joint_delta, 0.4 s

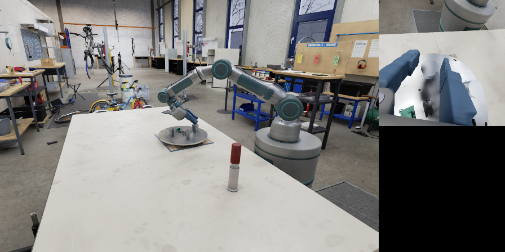R joints 38 57 65 -8 107 -9, 414 -347 110, -67 36 -65, 48 88 0, 48. Torso joints 87. Base. Camera 952 808 530, -37 -87 -33, -92 39 1

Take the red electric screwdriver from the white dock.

R499446520495499495516 B500500500
